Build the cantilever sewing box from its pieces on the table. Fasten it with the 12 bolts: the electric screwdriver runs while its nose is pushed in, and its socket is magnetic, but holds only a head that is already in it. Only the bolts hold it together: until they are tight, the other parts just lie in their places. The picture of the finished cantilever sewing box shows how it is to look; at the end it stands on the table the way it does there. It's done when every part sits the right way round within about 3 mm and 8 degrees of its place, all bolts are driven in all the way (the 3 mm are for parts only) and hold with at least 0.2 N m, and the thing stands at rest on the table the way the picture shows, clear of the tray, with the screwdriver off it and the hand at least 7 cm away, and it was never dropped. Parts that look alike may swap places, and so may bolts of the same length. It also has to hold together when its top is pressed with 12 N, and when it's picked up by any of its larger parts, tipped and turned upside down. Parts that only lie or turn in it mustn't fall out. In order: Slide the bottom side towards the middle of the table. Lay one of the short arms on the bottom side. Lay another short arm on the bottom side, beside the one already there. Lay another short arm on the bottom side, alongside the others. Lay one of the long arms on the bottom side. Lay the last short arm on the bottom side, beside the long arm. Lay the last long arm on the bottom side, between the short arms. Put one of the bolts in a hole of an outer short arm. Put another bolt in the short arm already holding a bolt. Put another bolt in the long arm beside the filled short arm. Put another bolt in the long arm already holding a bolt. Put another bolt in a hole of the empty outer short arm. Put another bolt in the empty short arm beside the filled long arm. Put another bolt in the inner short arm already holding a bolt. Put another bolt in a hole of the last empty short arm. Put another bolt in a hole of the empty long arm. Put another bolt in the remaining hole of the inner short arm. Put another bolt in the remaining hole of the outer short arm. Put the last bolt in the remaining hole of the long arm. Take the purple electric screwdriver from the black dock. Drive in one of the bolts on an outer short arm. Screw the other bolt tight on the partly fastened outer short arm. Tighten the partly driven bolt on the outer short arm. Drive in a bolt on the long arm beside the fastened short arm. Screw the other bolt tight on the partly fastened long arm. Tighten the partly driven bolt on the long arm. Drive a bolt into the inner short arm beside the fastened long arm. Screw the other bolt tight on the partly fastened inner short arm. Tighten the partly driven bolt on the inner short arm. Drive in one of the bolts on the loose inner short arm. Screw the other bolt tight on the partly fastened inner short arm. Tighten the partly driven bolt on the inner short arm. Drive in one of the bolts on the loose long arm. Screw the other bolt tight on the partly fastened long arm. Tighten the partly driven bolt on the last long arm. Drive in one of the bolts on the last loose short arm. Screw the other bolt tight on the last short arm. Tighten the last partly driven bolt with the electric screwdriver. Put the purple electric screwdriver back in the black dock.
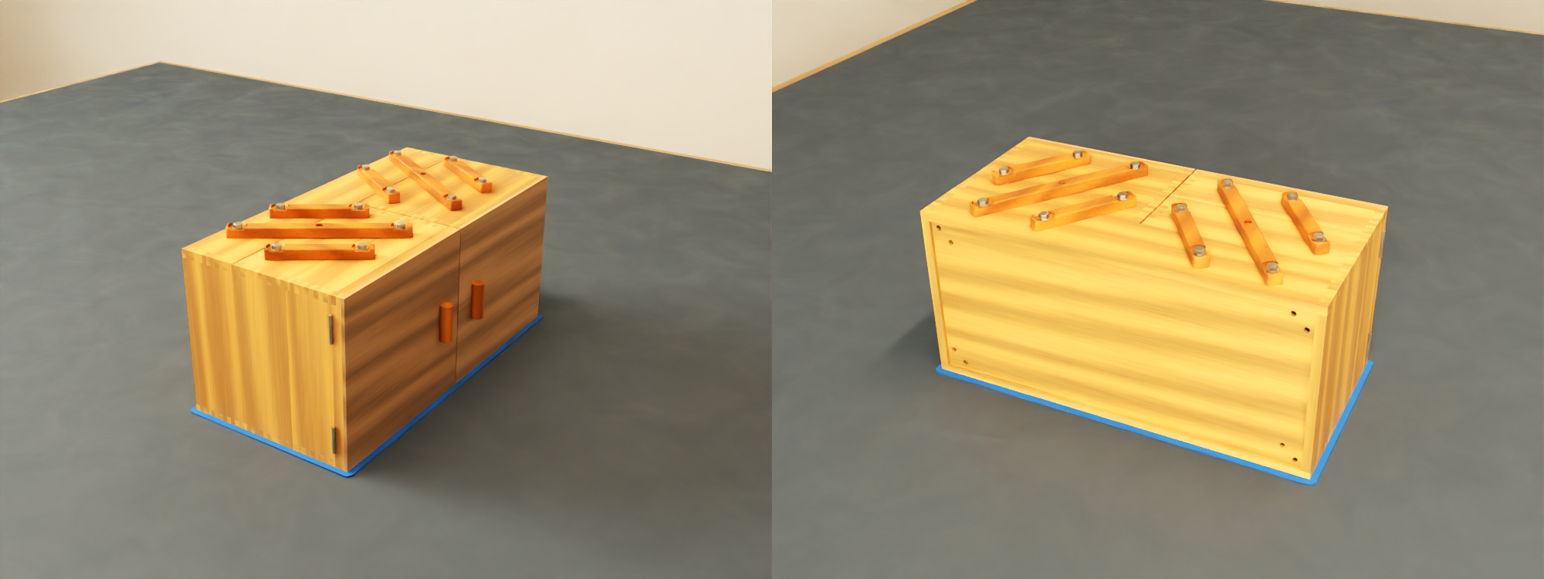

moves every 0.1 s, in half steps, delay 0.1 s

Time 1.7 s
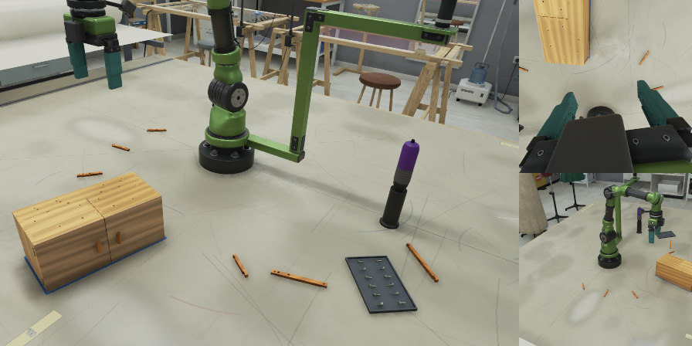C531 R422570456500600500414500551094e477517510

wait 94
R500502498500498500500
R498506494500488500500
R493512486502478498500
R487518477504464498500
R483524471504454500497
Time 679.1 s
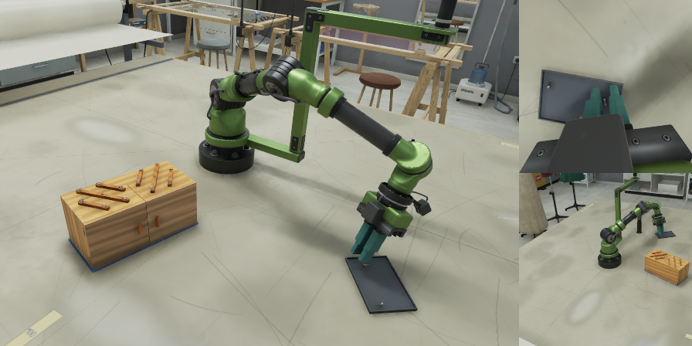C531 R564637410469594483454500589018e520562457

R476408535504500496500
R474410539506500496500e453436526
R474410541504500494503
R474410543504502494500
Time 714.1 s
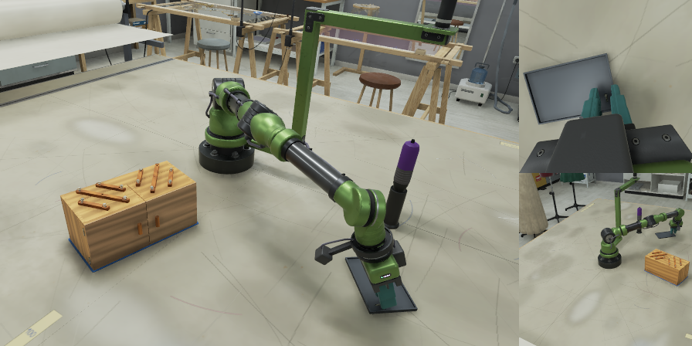C531 R572642383538592504510500400019e508583446

R498504502
R498504502500500500496
R498504500
R498504500500500500497
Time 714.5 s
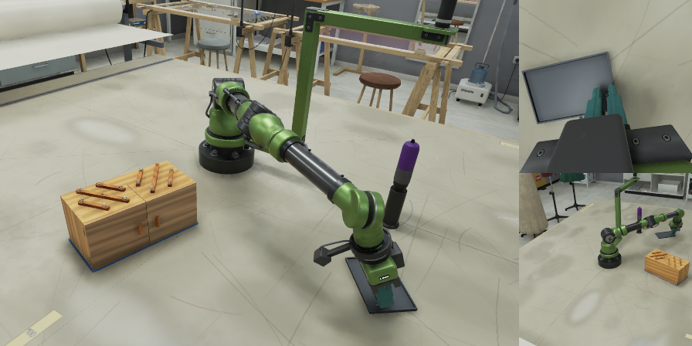C531 R572643384538593504510500401011e508583446

R500506500
R500506500
R500506500
hold
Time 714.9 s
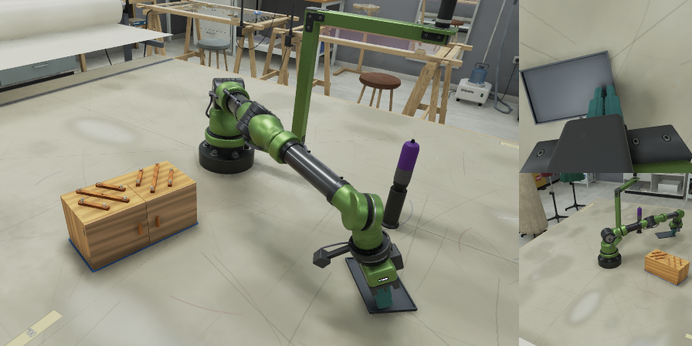C531 R572644384538593504510500401006e507583446

R500504498
hold
R500506500
R500508502500500500497
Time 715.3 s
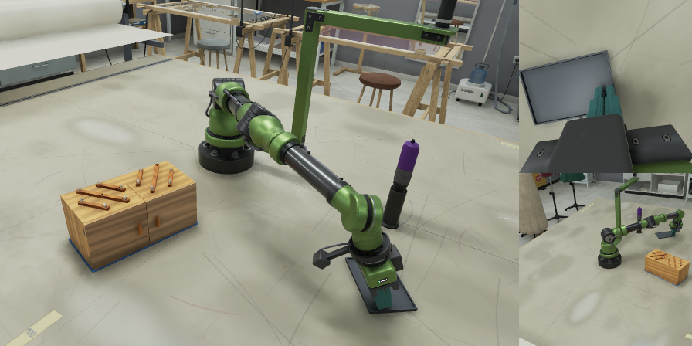C531 R572645383538592504510500401006e508584446

hold
hold
R500504500500500500506
hold
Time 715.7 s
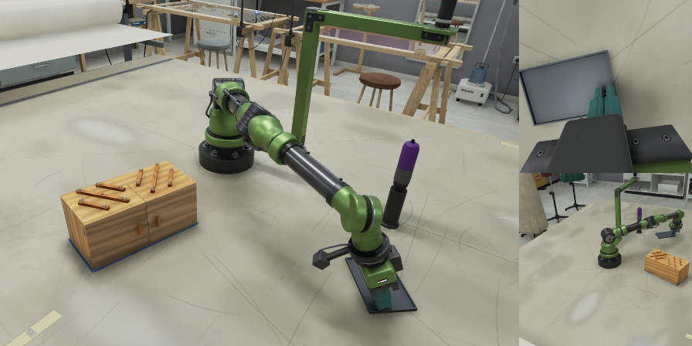C531 R572645383538592504510500401002e507583446

R502506502500500500497
hold
hold
R500506502500500502506
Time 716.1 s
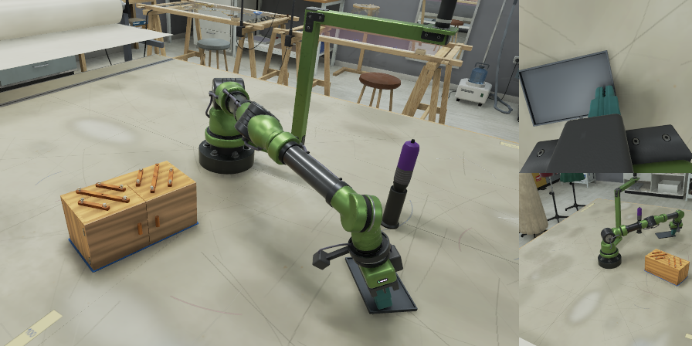C531 R572645383538592504510500401002e507583445

hold
R500506502500500500506
hold
hold
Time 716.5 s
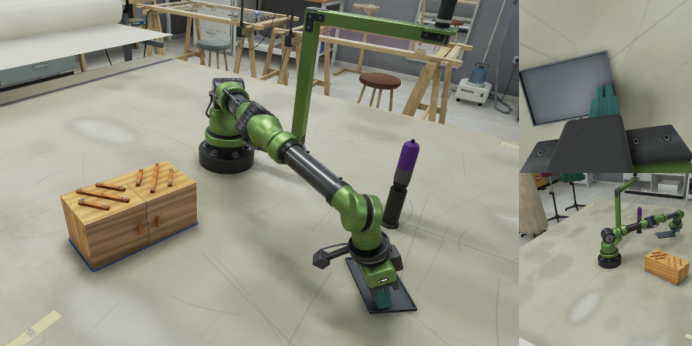C531 R572645383538592503510499401002e507583445

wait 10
R500504502
R500496504502506502500
R500486506502514502500
R500480508500532500500e460462498
R499484512500550500500
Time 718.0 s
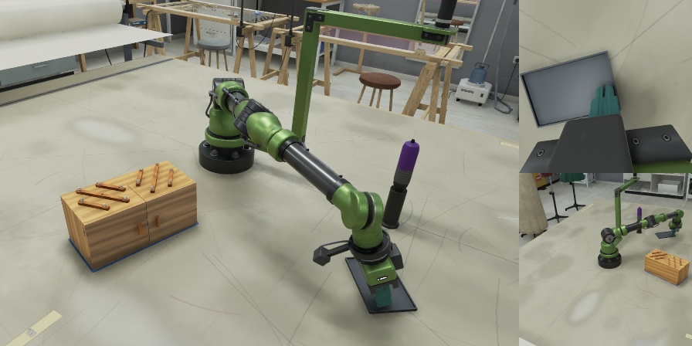C531 R572644384538593502505500400002e505581445

R499490512500560500500
R499494514500564500500
R499498514500566500500
R495498516500566500500
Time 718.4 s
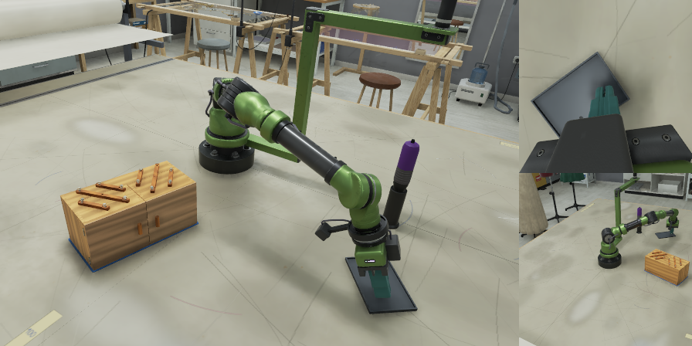C531 R572641387534593484460500409002e497566448

R495498516502564500500
R495498516502564500500
R495500518500566500500e531462526
R493500520500566500500
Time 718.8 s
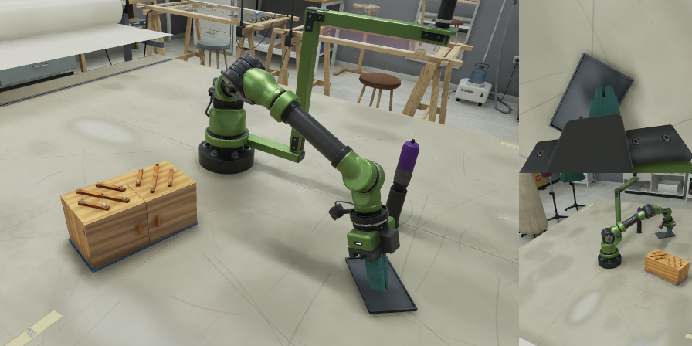C531 R571641390525593473426500433002e501559452

R491498520500566500500
R491496518500566500500
R493498520500566500500
R493500522500566500500
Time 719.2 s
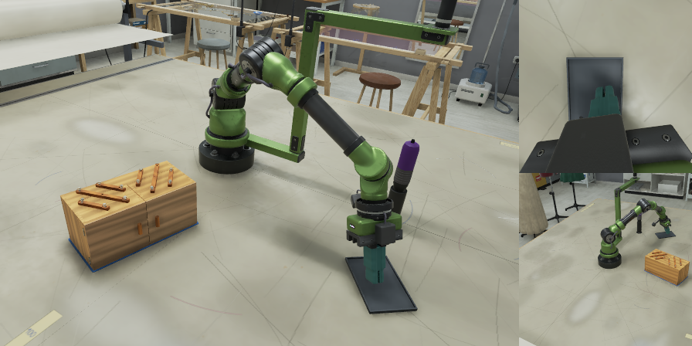C531 R569641394510593464403500475002e509552458

R493498522500566500500
R493498520500564500500e526508507
R493498522500564500500e514520493
R495500524500564500500e509528486
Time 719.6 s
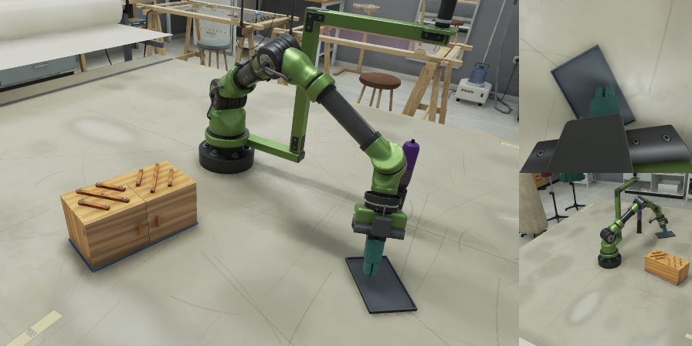C531 R568640399492593463403500522002e517552462

R495500524500564500500e511530485
R493502524500566500500e513532487
R495504524500564500500e515532489
R497506526500560500500e513532489
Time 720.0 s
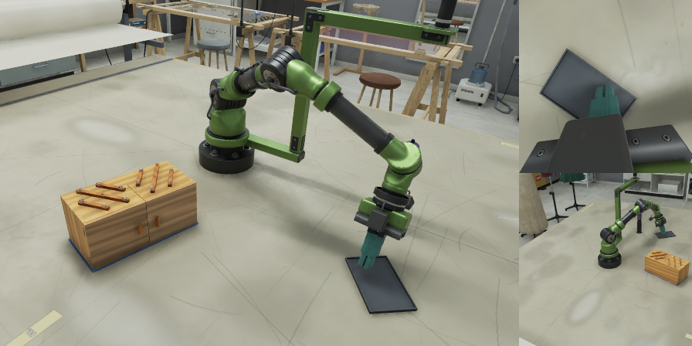C531 R566640404476593472424500565002e519558459

R497512520500548500500
R497518512500532500500
R498516506500516500500
R500510504
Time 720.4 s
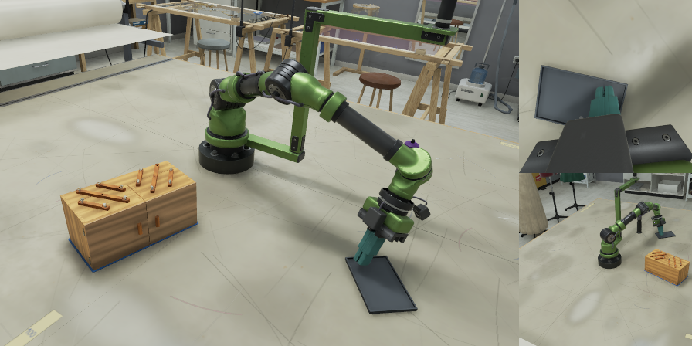C531 R566643408468593482452500588002e522564457

R500508502
R500506500
R500504500
R500504500500500500500
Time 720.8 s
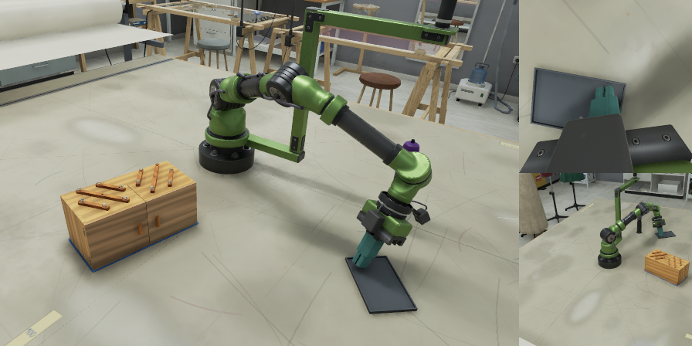C531 R566645409467593483454500589002e522565457

hold
R500506500500500500514
R500506500500500500508
hold
hold
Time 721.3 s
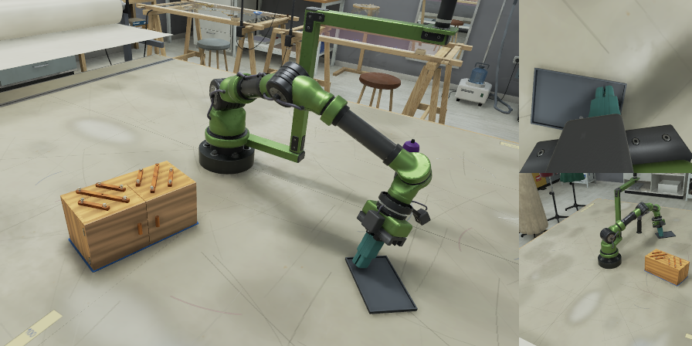C531 R566645409467593482454500589003e523565457

R500502502500500500496
hold
R500502500
hold
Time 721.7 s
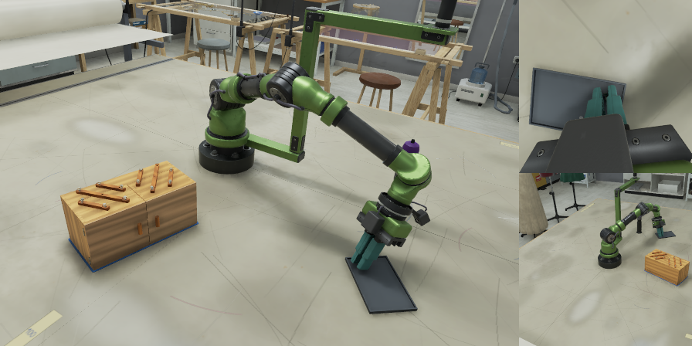C531 R566645409467593482454500589010e523565457

hold
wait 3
R500502500502500500503
R500502500502500500503
R500502500500500500503
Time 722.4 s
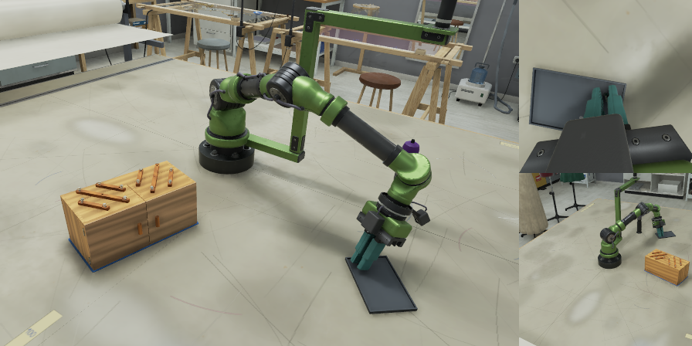C531 R566645409467593483454500589012e523565457

R500502500500500500503
R500502500500500500496
hold
hold
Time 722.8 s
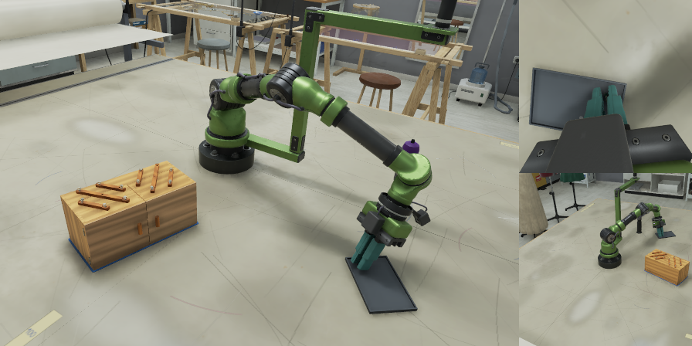C531 R566645409467593483454500589011e523565457

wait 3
R500502500500500500503
hold
hold
R500494500502498498500
R500482500504498492503
R502472500509500482500
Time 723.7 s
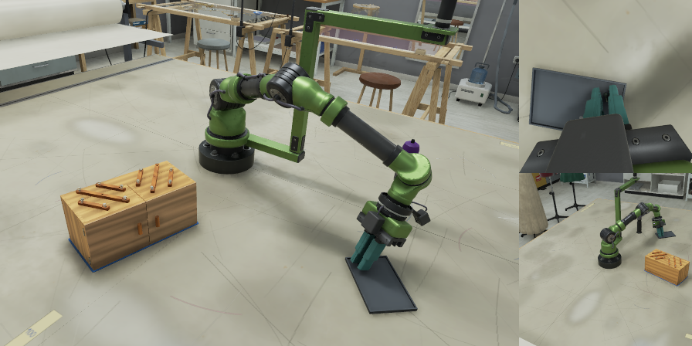C531 R566645409467593483454500589014e522565457

R502474502518502467500e435482477
R504482502524500455500
R502490502527500447500
R504494504529500444504
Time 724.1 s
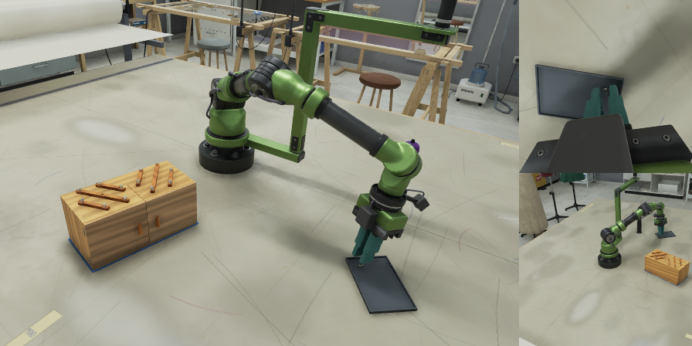C531 R566640409489599494454500589014e510561453

R502496502529500444500
R502496502529500444506e406550471
R502498502529500444500
R502500500529500444509
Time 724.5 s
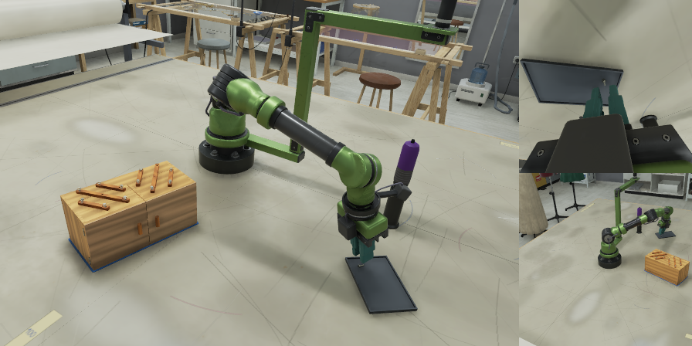C531 R567639410529594515454500589014e490567447

R504500500529500444500
R504502502529500446500
R504506504527500449500
R504506502524502455503
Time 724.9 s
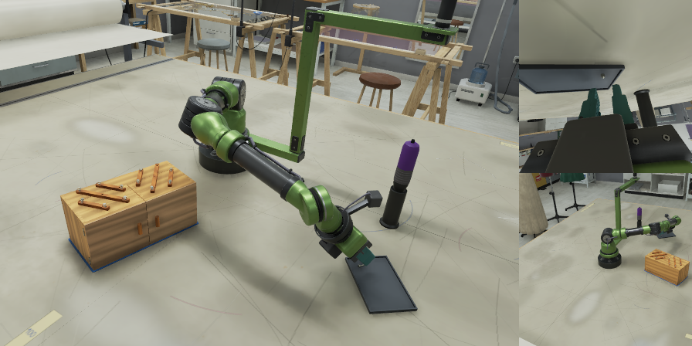C531 R567639410563570533454500589023e476583443

R502506502518502465500e484572503
R502504502511500477500
hold
R500500500502500498500
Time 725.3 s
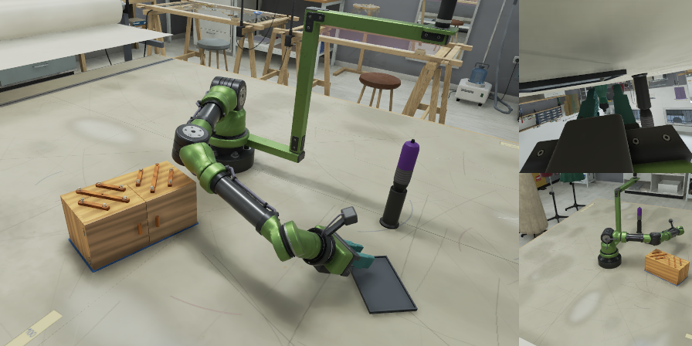C531 R568640410579546540454500589026e472598444

hold
hold
hold
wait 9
R500500500500500500485
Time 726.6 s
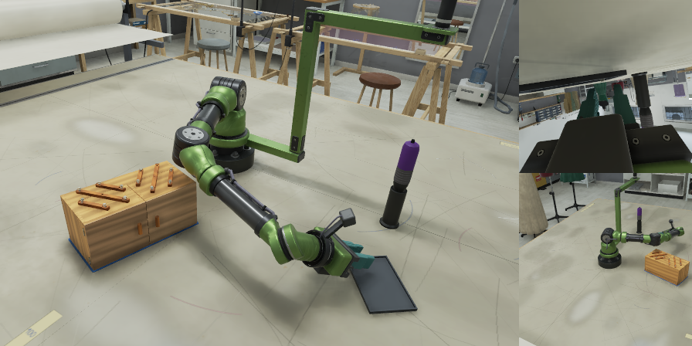C531 R568640410579545541454500589026e472599444

R498500498
R496502496500498500500
R496504496
R500504498
R502504500
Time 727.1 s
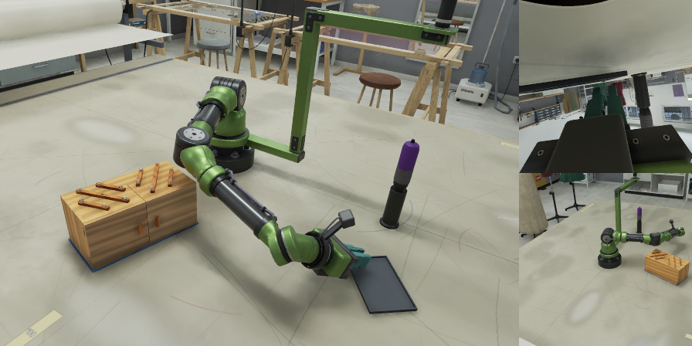C531 R567640409579545541454500589011e472599443

R502504500
R500504500
R500504502
R500506502
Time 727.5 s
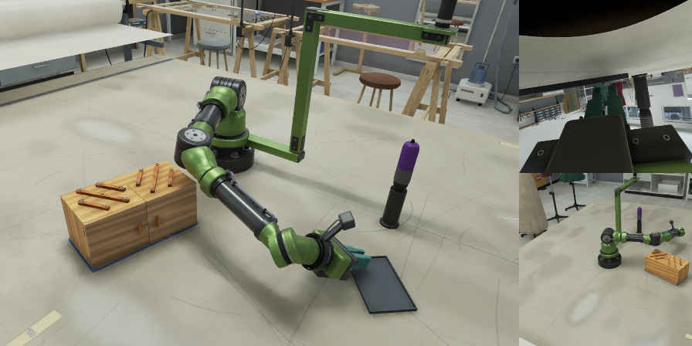C531 R567641409579545542453500589011e473599443

R500506500
R500506500
R500506500
R500506500
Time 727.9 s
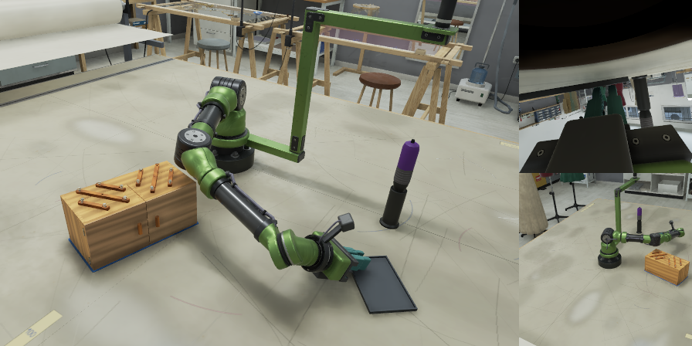C531 R567643410579545542454500589011e473600443

R500504500
R500504500
R500504502500500500489
hold
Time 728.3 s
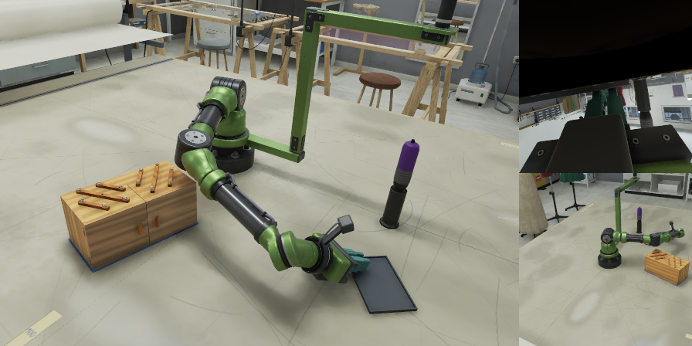C531 R567644410579545542453500589011e473600443

hold
hold
R500502500
hold
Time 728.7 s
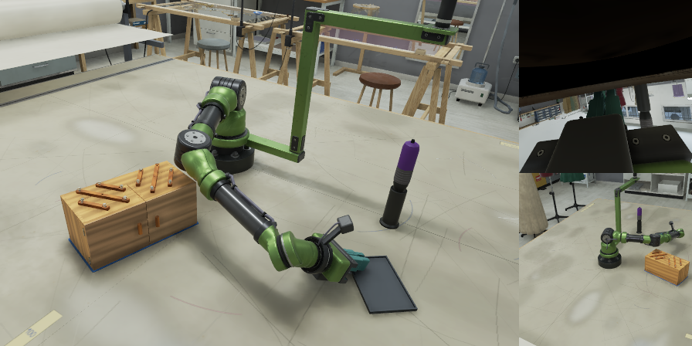C531 R568644410579545541454500589006e473601444

hold
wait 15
R500496500
R500486498
R500474498
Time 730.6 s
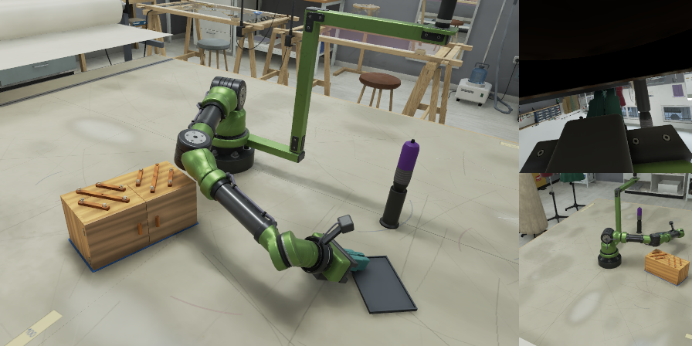C531 R568643410579545542453500589006e473600444

R498470498
R498476498
R498486498
hold
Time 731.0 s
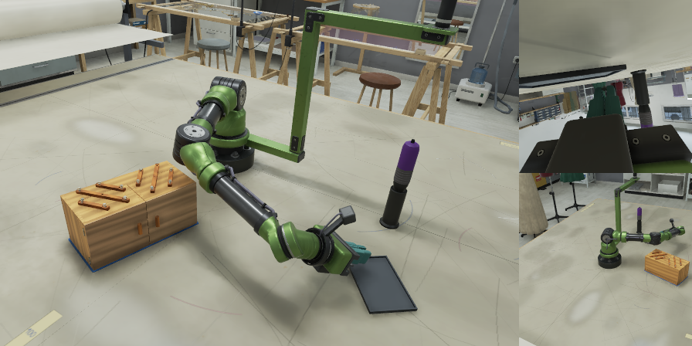C531 R567638409579545542453500588006e472597443

hold
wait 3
Re502486500
R500500502e508466498
Re514454497
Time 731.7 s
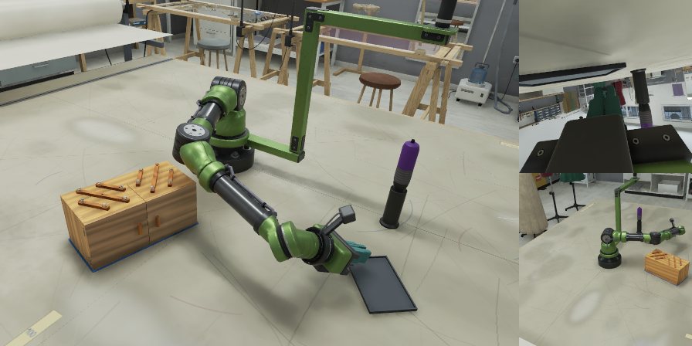C531 R567638409579545542454500589006e472596443

Re520452499
Re522456499
Re526458501
Re528460503
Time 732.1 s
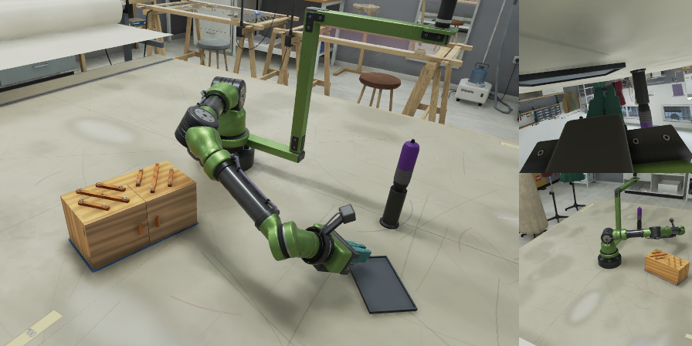C531 R567638410579545542453500589006e476586443

Re532462502
Re534464504
R500500500e536466506
Re538470506
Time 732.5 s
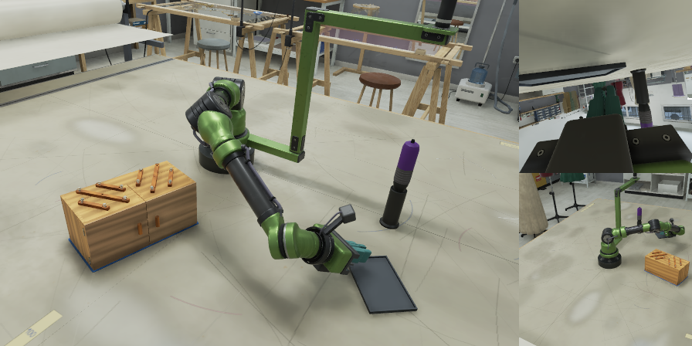C531 R567638409579545541453500589006e483578444

Re540474508
Re540478508
hold
hold
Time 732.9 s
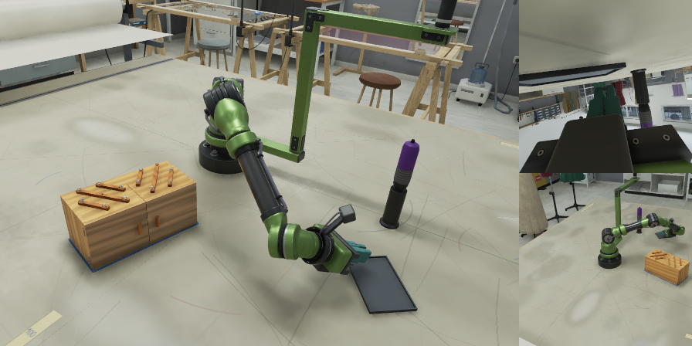C531 R567638409579545541453500589006e491572445

hold
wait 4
R490498503498494504500
R478496505494488508500
R464490510491478514500
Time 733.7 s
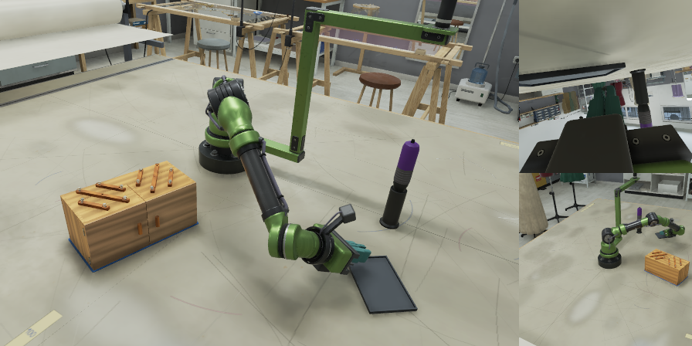C531 R566637410578546542452500588006e492572445

R451486515487470519500
R443484515483466521500
R439484517481464523500
R437484519481462523500
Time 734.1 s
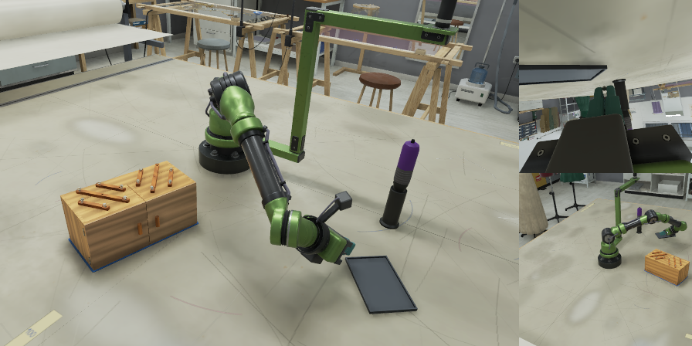C531 R557635412562559551436501577006e493567447

R437482521479462521500
R435482523477462517500
R435484523477462515500
R435486523477464515500
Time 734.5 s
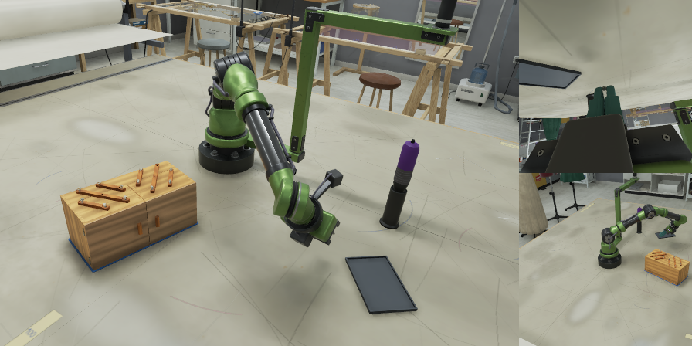C531 R543631417538575553418501557006e494557451

R435486523475464513500
R433484525473464511500
R431484526474464509500
R431482526474464509500
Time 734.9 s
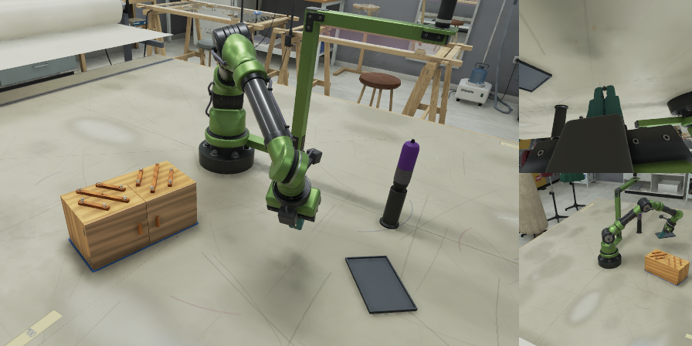C531 R529628422517588545406501533006e492544460

R431482528472464507500
R431480528472464503500
R431480528474464501500
R431482528474466501500
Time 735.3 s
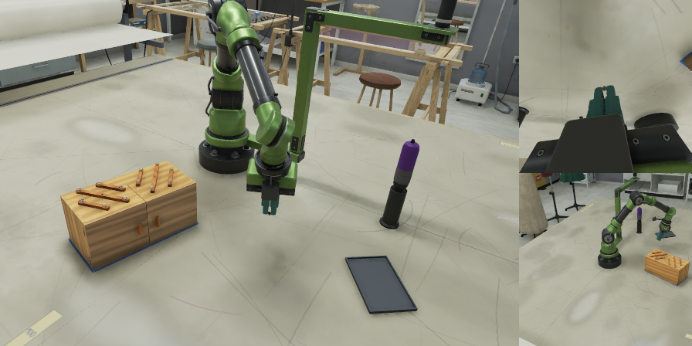C531 R515624427503596528400501507006e488531474

R431482528474466499500
R433480529474466497500
R437476531474468495500
R434476533476468493500
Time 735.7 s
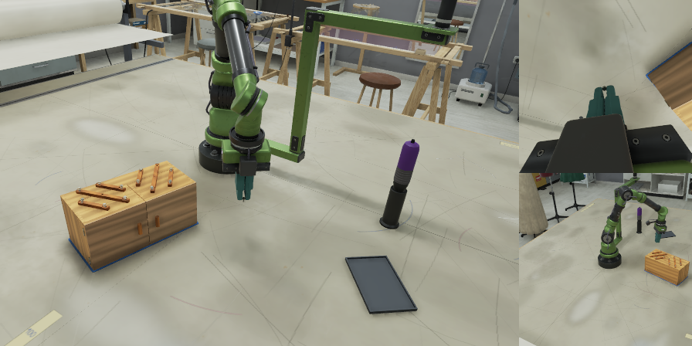C531 R500620433499600509402501481006e484521491

R428478534478468493500
R424476536480470493500
R424474536480472491500
R422474536482474491500
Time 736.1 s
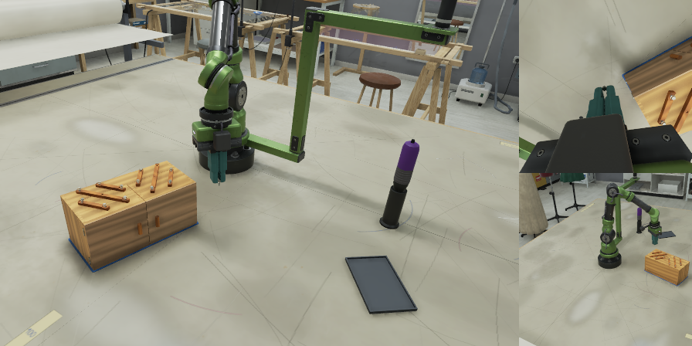C531 R485615441504600491409500459006e485516511

R420476536484474491500
R418472536488478493500
R416464536492482494500
R416466536494488496500
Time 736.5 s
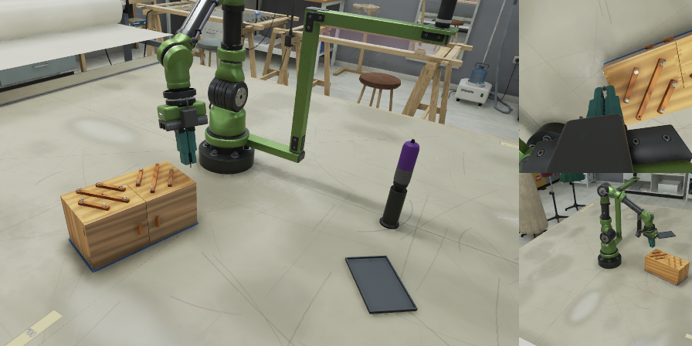C531 R468610448514597480417500444006e488516521

R420476532496492498500
R439500521
R463520512500498500500
R482520505500498500500
